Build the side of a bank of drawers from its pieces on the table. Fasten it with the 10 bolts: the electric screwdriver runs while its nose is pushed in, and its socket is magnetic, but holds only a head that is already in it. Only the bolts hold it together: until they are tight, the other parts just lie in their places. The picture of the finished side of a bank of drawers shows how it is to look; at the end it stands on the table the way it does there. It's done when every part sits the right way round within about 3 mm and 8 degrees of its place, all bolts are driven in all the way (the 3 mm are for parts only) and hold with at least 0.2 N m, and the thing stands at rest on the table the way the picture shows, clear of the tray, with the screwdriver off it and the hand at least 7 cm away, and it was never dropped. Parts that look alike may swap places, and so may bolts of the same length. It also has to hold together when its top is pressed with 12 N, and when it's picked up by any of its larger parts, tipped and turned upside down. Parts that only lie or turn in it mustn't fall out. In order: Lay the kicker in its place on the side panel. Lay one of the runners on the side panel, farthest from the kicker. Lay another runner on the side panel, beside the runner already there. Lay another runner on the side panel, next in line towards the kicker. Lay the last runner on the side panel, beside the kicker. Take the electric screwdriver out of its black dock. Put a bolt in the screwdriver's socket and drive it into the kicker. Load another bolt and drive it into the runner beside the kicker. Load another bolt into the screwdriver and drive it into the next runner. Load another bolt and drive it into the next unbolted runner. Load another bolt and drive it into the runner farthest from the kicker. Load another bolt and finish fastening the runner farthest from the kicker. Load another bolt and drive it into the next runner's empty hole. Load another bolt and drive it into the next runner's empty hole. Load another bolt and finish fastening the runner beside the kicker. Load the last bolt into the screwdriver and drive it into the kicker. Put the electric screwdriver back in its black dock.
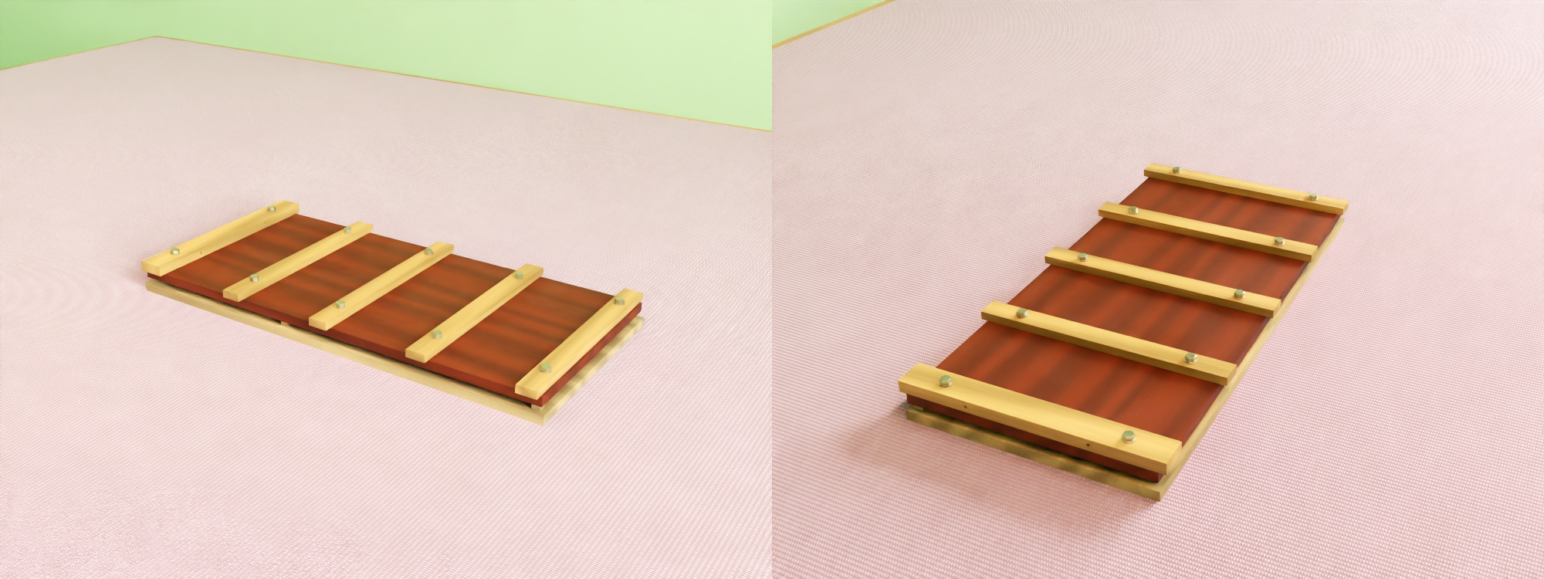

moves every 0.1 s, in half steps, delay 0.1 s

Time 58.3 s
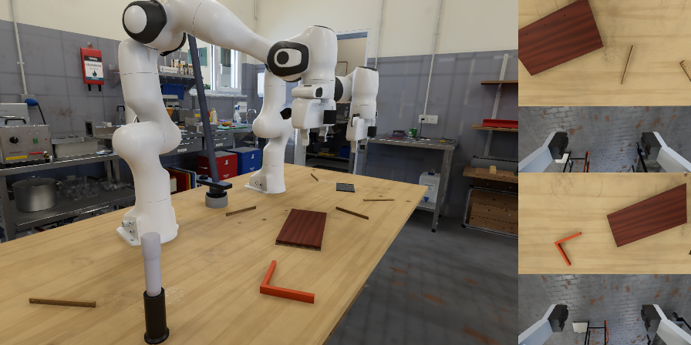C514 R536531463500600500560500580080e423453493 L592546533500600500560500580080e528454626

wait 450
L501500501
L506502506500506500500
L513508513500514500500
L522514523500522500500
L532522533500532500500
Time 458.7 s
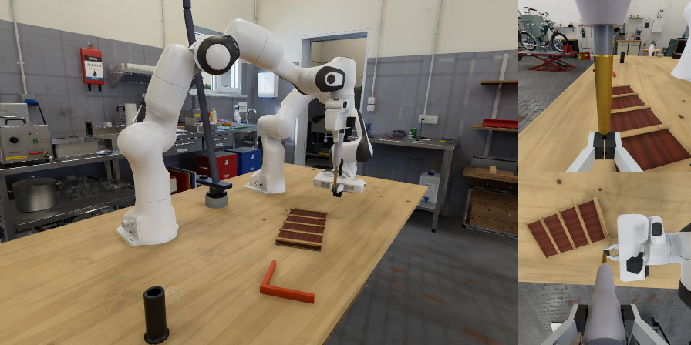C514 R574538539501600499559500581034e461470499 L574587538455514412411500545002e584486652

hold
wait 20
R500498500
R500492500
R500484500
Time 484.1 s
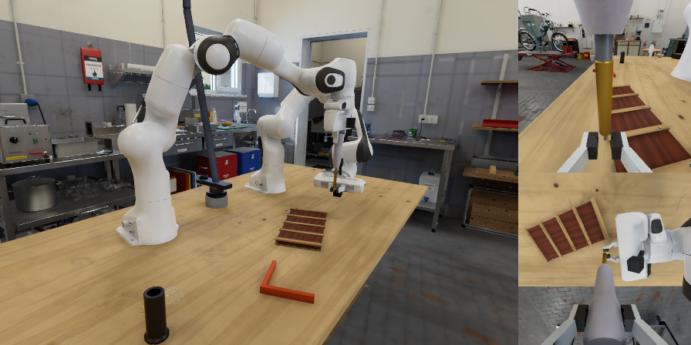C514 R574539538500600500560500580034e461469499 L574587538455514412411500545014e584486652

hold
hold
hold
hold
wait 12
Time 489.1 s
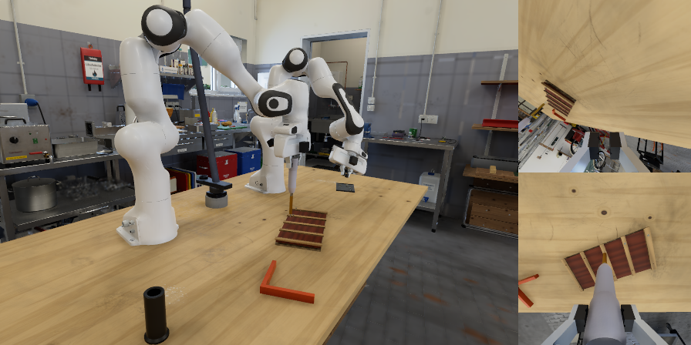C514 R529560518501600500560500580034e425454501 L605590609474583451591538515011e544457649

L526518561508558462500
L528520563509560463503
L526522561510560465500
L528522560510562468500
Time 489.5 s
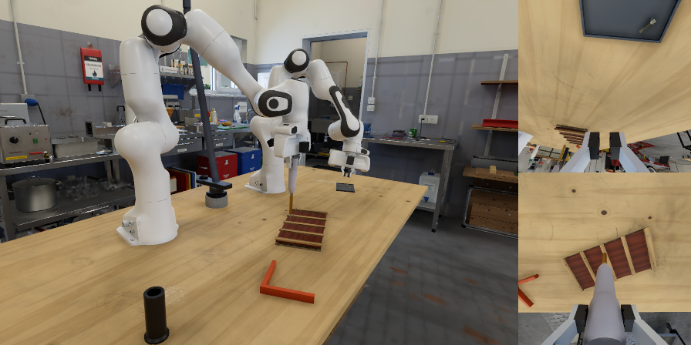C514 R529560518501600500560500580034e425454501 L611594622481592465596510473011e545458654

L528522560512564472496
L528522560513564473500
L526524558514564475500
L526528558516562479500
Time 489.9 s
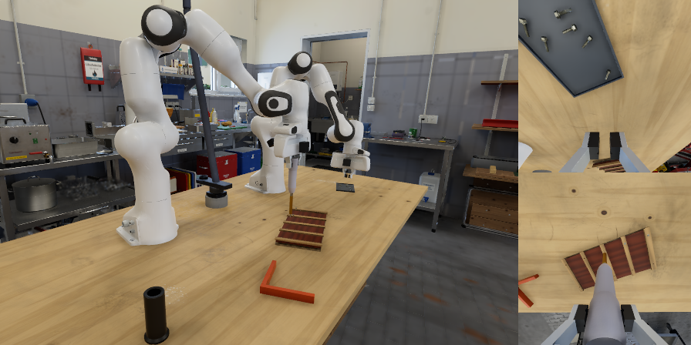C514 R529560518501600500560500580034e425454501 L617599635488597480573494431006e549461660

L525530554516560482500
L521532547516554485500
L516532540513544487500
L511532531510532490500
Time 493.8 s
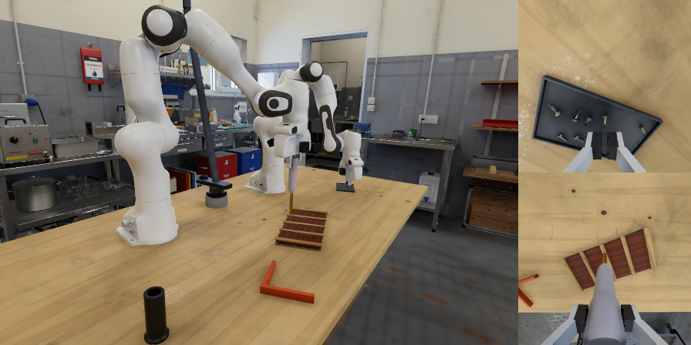C514 R530559519501600500560500580034e425454501 L624612652500600500515500401006e560470667

hold
hold
hold
hold
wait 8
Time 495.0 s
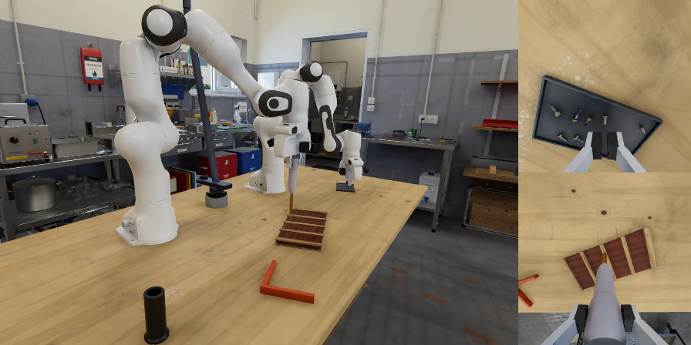C514 R530559519501600500560500580034e425454501 L624612652500600500515500401006e560470667

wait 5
R499500499 L500502500
R499506499 L499508499500504500500
R499512499 L499512499500508500500
R499516499 L499516499500508500500
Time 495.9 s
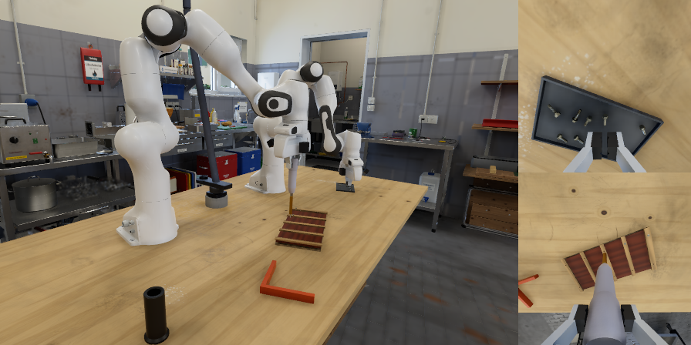C514 R529560518501600500560500580034e425454501 L624613652500600500514500401006e561470668

R500518497 L500514500
R499514499 L500512500500502500500
R500510500 L500508500
R501508501 L500506500
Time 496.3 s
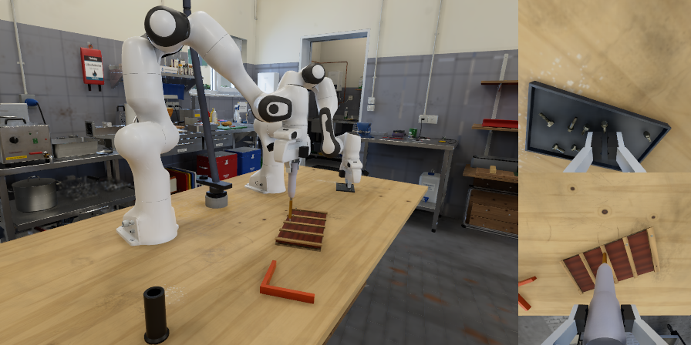C514 R529564518500600500560500580034e427454500 L624616652500600500510500401006e563472669

R500510500 L501504501
R500506500 L500504500
R500504500
hold
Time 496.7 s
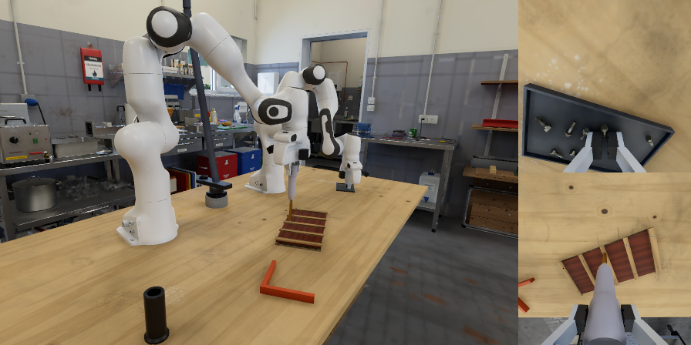C514 R529566518500600500560500580034e428455500 L624617652500600500510500400006e564473669

R500500500
hold
L501500499500500500495
hold
hold
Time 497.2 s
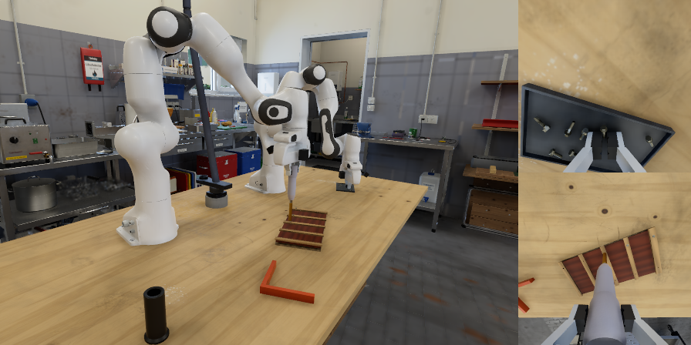C514 R529566518500600500560500580034e429455500 L624617651500600500510500400004e564473669

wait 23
R500502500
R499506499
R497512500
R499514501
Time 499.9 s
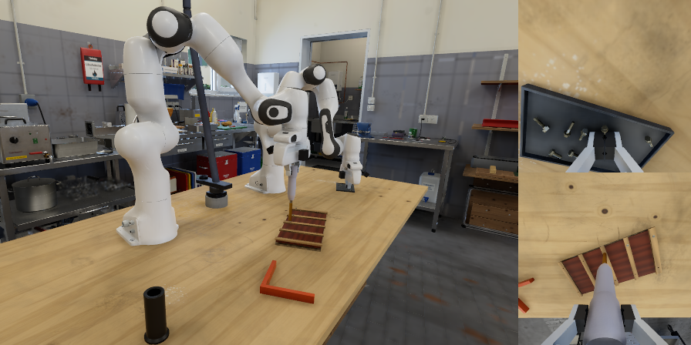C514 R529567518501600500560500580034e429455500 L624617651500600500510500400002e564473669

R500512500
R500510500
R497510500
R497512500
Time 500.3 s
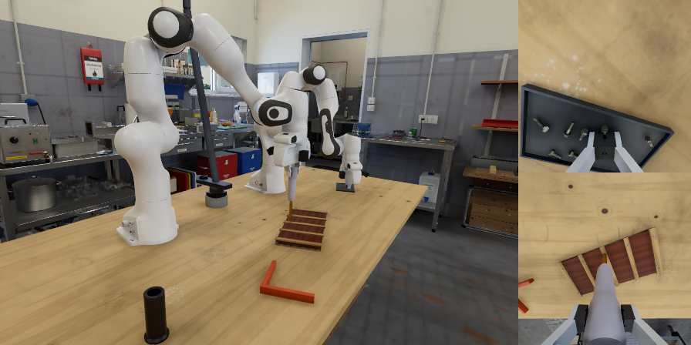C514 R529567518500600500560500580034e429455500 L624617651500600500510500400002e564473669

hold
hold
hold
hold
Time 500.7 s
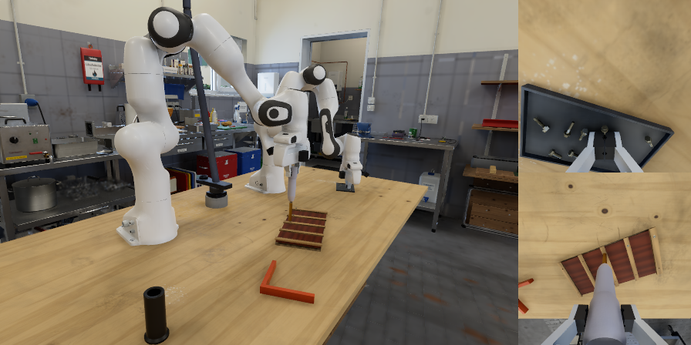C514 R529567518500600500560500580034e429455500 L624617651500600500510500400002e564473669

hold
R499512499
hold
R497512500
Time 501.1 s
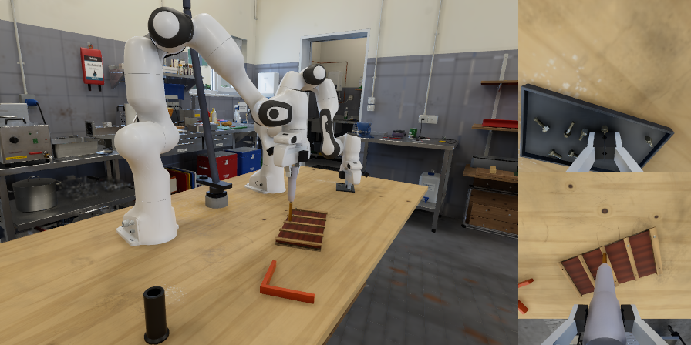C514 R529567518500600500560500580034e430455500 L624617651500600500510500400002e564473669

R497512500
hold
hold
R499512499
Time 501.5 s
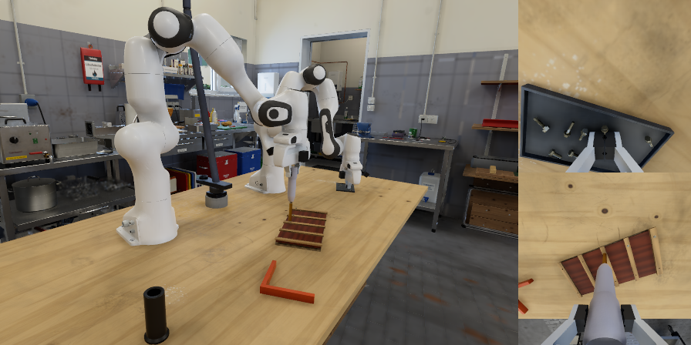C514 R529568518500600500560500580034e430455500 L624617651500600500510500400002e564473669

hold
hold
R497512500
hold
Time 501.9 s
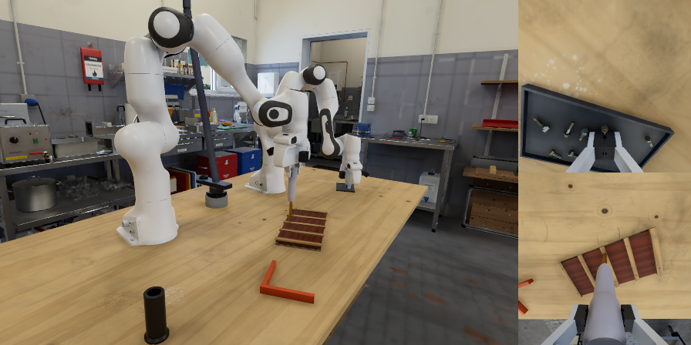C514 R529568518500600500560500580034e430455500 L624617651500600500510500400002e564473669

hold
R499512499
hold
R497512500
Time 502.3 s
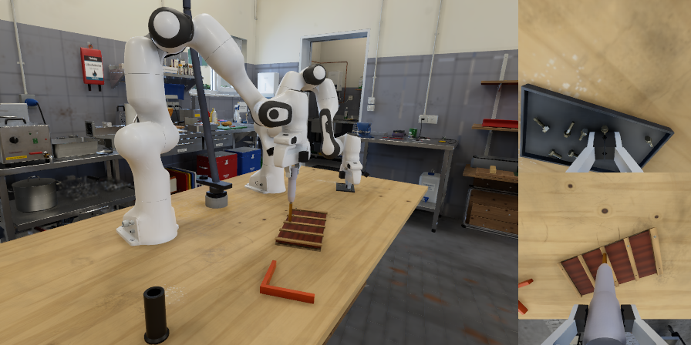C514 R529568518500600500560500580034e430455500 L624617651500600500510500400002e564473669

hold
R497512500
hold
hold
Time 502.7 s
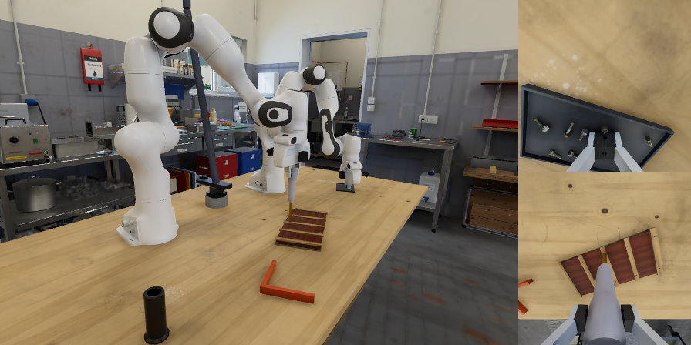C514 R529568518500600500560500580034e430455500 L624617651500600500510500400002e564473669

hold
R497512500
hold
R499512499
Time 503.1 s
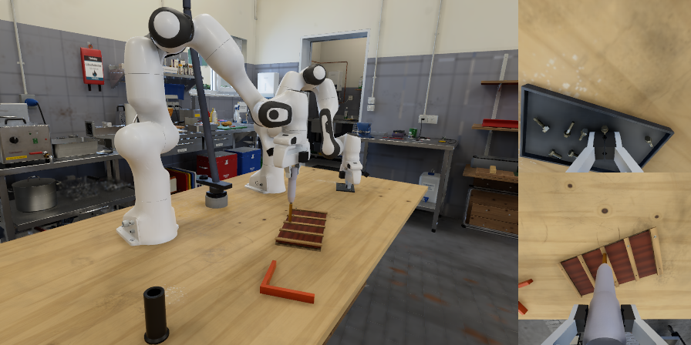C514 R529568518500600500560500580034e430455500 L624617651500600500510500400002e564473669

hold
R499512499
hold
hold
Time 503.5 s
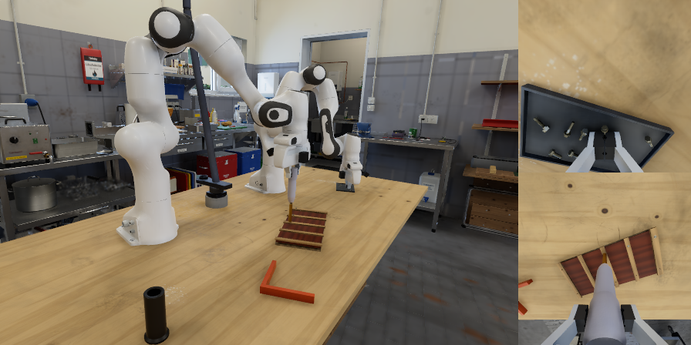C514 R529568518500600500560500580034e430455500 L624617651500600500510500400002e564473669

hold
hold
hold
hold
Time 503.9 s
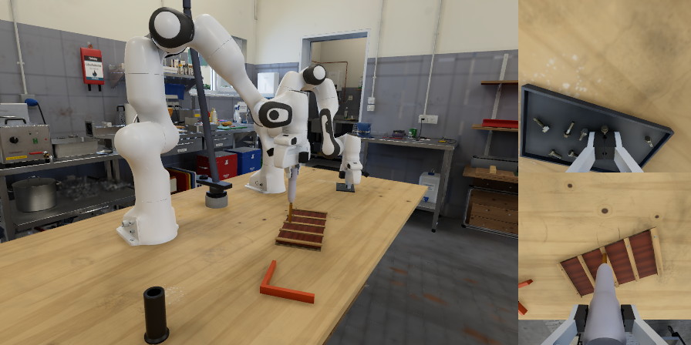C514 R529568518500600500560500580034e430455500 L624617651500600500510500400002e564473669

hold
hold
hold
hold
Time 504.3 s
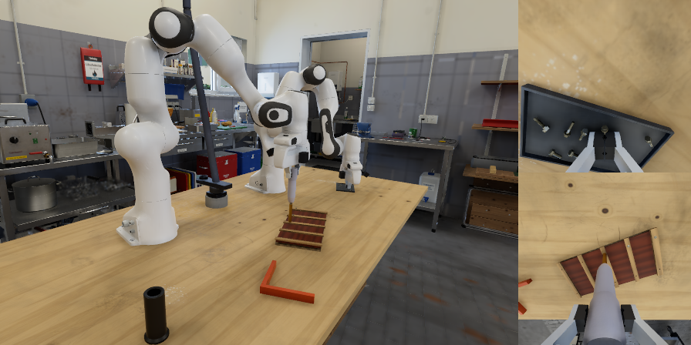C514 R529568518500600500560500580034e430455500 L624617651500600500510500400002e564473669

hold
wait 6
R500502500 L501494501
R504498504497500500500 L500486500
R511498517491500506500 L497476497499496501500
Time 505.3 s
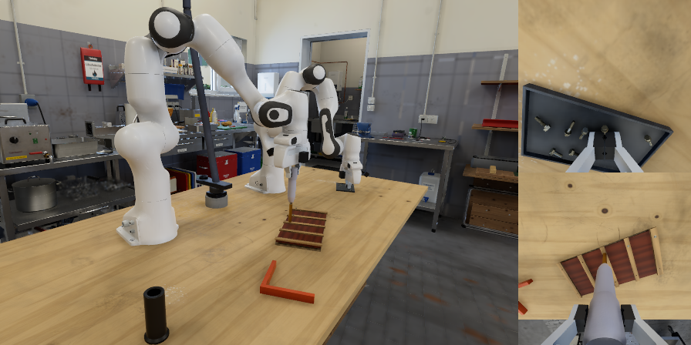C514 R529568518500600500560500580034e430455500 L624616651500600500510500400002e564473669

R521502527484500510500 L496468490497490503500
R525506531481500513500 L493462482496480504500
R526506533481500515500 L490460473493470507500
R528508537480500514500 L483460466489460511500
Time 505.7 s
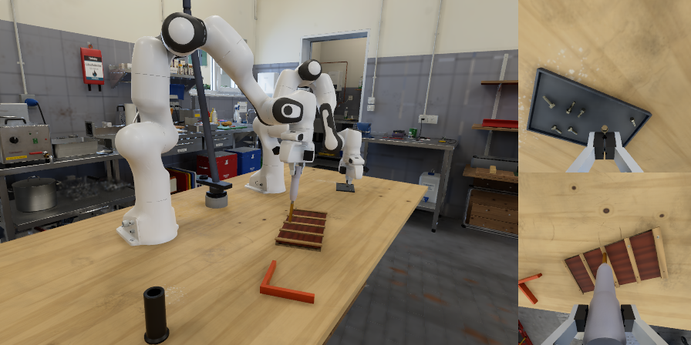C514 R534568523490599486560517579034e438457499 L623609649499600498521498402002e559468667

R526510538480498514500 L481462457486450514500
R525510537481498513500e566534502 L475466449486442517500e468480484
R522508531486500511500 L474470442486436520500
R518502524491500506500 L474476439484434524500
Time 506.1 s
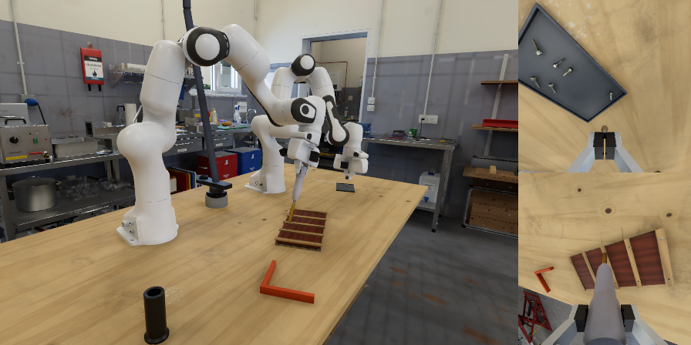C514 R539570531479593470556536574034e453464500 L618601639492599486558493419002e551463662

R511490514496500504500 L474478436484434527500
R503474506500500500500 L472478435487434530500
R499464499504500496500 L472478435488436531500
R503466500506500494500 L474478436490438532500
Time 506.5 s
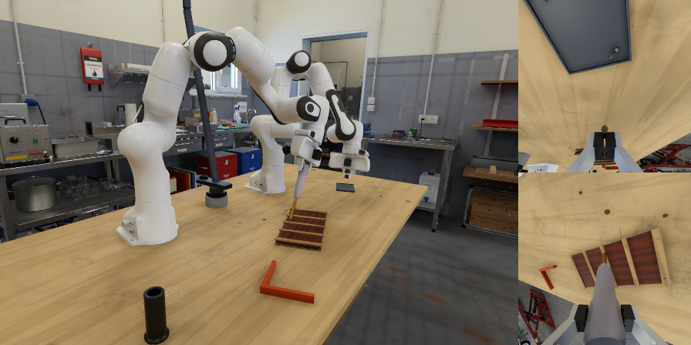C514 R541567533478592469556538574034e457467501 L612596625484594470590502457002e547460657

R510470502506500497500 L474480436491438537500
R523460503507500496500 L475482437492440541500
R532444505511500492500 L474482436492440541500
R539434509514500489500 L472480437494442542500
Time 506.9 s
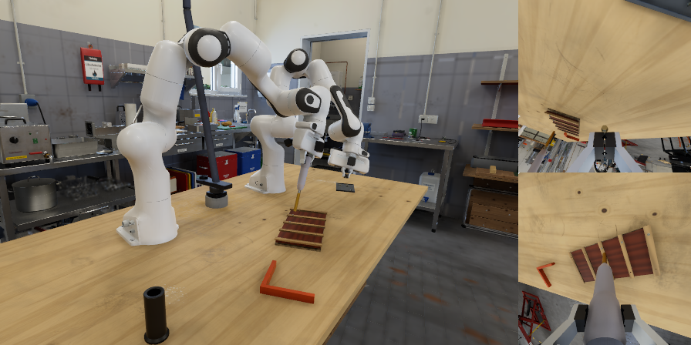C514 R544559534481595474557532576034e454464500 L607592612476586456596527501002e545458653

R547432508516500487500 L472482437497444545500
R556434509516500487500 L472484437497446548500
R564442508516500487500 L471488436498448549500
R571452509516500487500 L472490435498450552500e520510523
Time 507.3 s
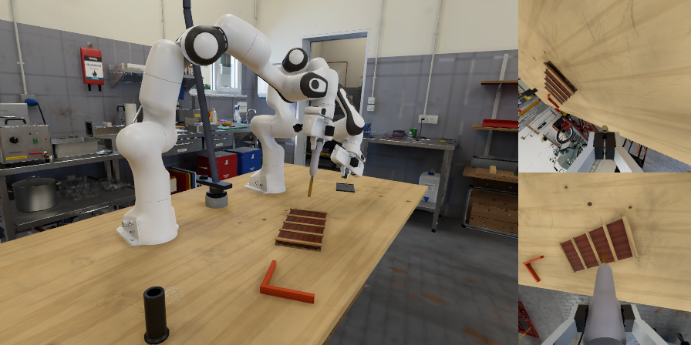C514 R555545536490598485559518579034e452463499 L600589599470576443573557538002e545457649

R575458511516502487500 L472490435499452554500
R571464509514500489500 L474492436501454555500
R558470508513500490500 L471494436502456557500
R540480506510500493500 L471494436502460559500
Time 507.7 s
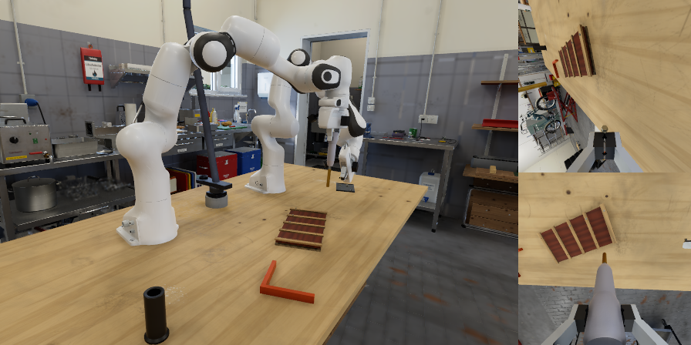C514 R570537538498600496560504580034e459467498 L594587584464563432527577557002e549459652

R524486502504500496500 L472494435502462559500
L475494437504464561500
R503496500 L474496439505466562500
L472498440506470564500
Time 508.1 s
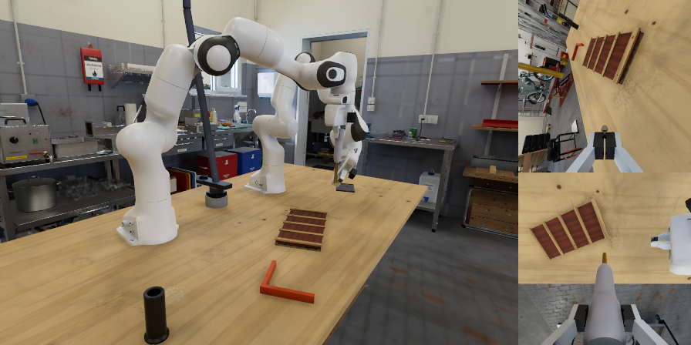C514 R574535538500600499560500580034e462470497 L588586571459548422473575560002e557464655

L471498439508472565500e551536512
L472500437508474565500
L471502436508478565500
L472502435506482564500
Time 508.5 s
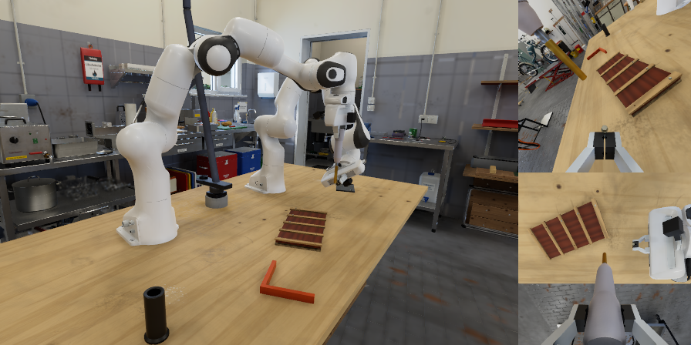C514 R574535538500600499560500580034e462470497 L582586557456531416430547554002e568471657

L474502436506484558500
L477504442506488550500
L477504450507492538500
L481502460504494527500
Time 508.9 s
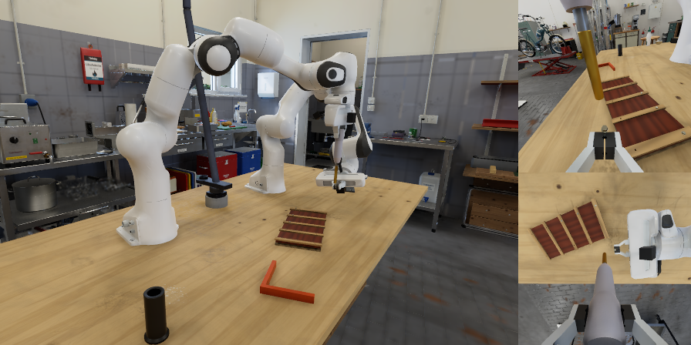C514 R574535538500600499560500580034e462470497 L577586544455517413413511547002e579481655

L486500469503496517500
L492500480500498508500
L495500486
hold
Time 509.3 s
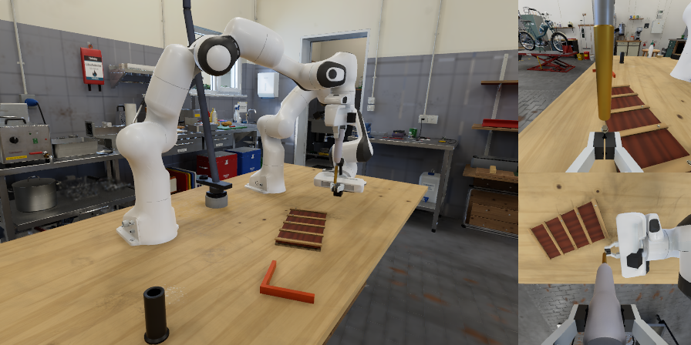C514 R574535538500600499560500580034e462470497 L574587538455513412411500545002e584486652

hold
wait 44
R500502500
R500506500
R500512500
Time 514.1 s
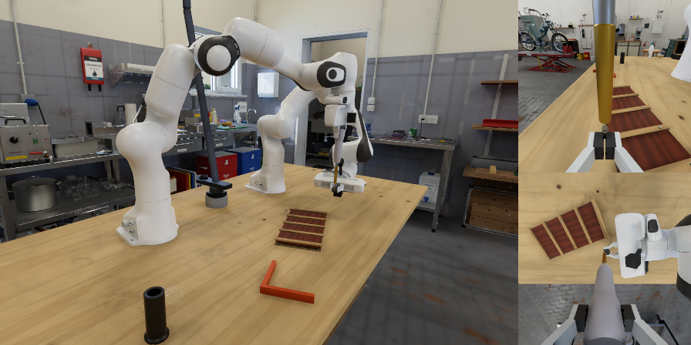C514 R574535538500600499560500580034e462470497 L574587538455513412411500545002e584486652

R503514500 L500498500
R503512500
R500506500
R500502500501482499500
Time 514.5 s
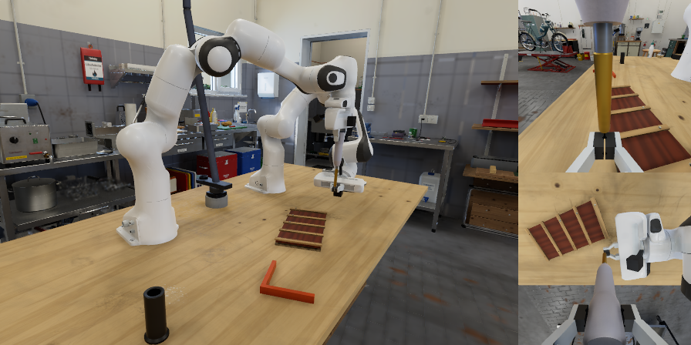C514 R574538538500600499560500580034e462470497 L574587538455514412411500545002e584486652

R500502500501448499500
R500502500500424500500
R499502501500418500500
R499502501500418500500
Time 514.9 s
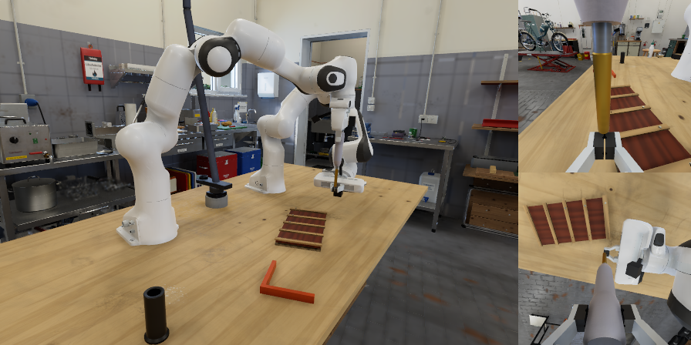C514 R574538538501600500530500595034e462470496 L574587538455514412411500545002e584486652

R500502500500418500500
R501502501500418500500
R501502501500418500500
R500502500501456499500
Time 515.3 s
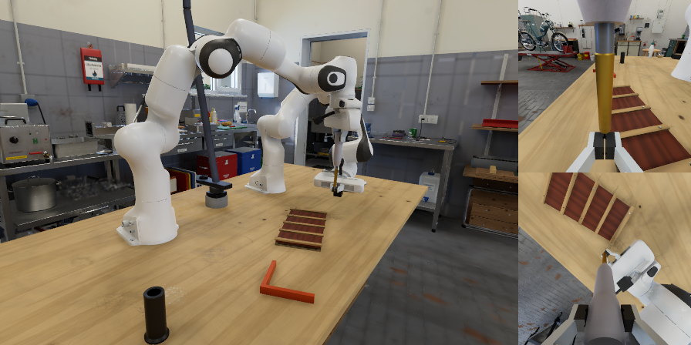C514 R574538538500600500468500595034e463471494 L574587538455514412411500545001e584486652

R500502500501522499500
R500502500500570500500
R500502500500584500500
R499502499500584500500
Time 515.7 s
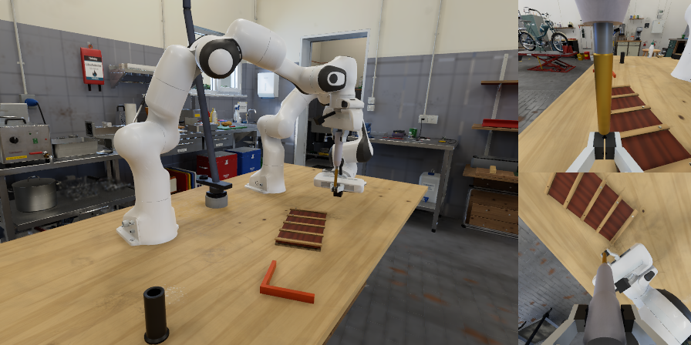C514 R574538538501600500472500596034e463471495 L574587538455514412411500545002e584486652

R499502499500582500500
R500502500500582500500
R500502500500582500500
R500504500500564500500
